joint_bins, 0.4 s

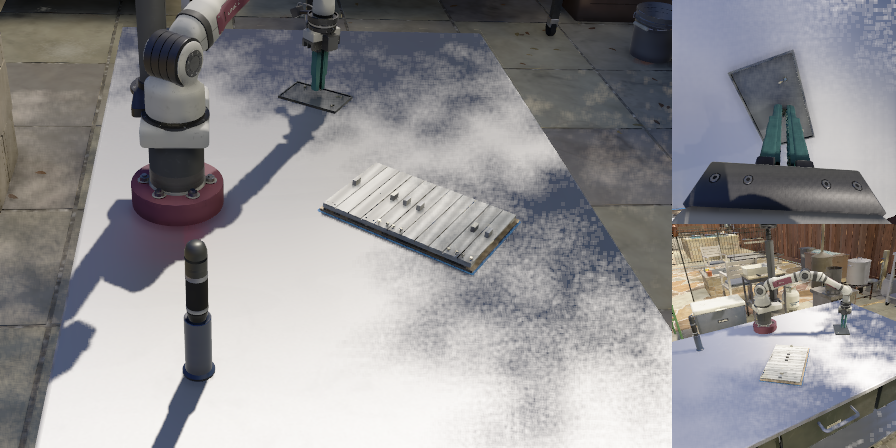R joints -56 67 51 -19 73 90, 309 453 30, -1 0 -100, 82 57 -1, 6. Camera 69 -1439 925, 13 82 -56, 99 -12 7

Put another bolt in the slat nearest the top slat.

128 130 133 131 120 110 0
